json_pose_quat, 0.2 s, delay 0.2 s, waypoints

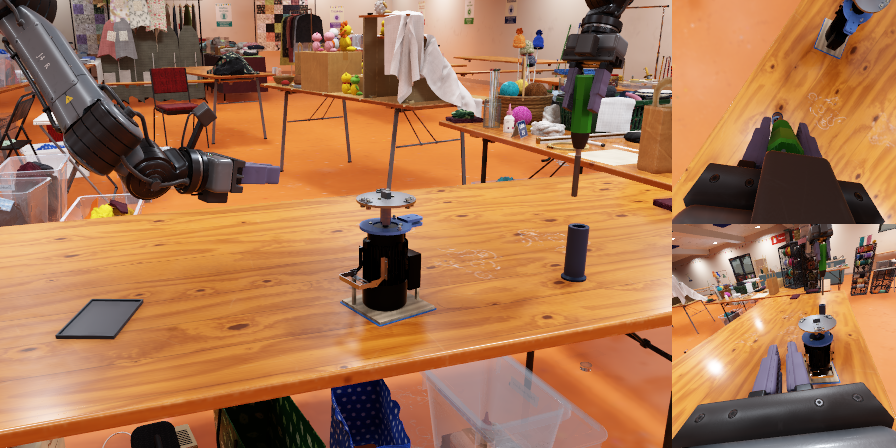R 248 -120 1013, -8 98 -17, 100 8 0, 12. L 423 430 1102, 7 -34 -94, -99 -17 -1, 37. Base. Camera 1160 -602 1236, -79 53 -29, 56 83 -1
{"right": {"position": [0.248, -0.120, 1.013], "rotation": [0.472, -0.518, -0.565, -0.436], "gripper": 0.012}, "left": {"position": [0.423, 0.430, 1.102], "rotation": [0.110, 0.753, -0.635, 0.136], "gripper": 0.037}, "base": [0.000, 0.000, 0.000]}

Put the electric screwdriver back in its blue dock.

{"left": {"position": [0.427, 0.449, 1.028], "rotation": [0.109, 0.740, -0.650, 0.133], "gripper": 0.000}, "base": [0.000, 0.000, -0.001]}
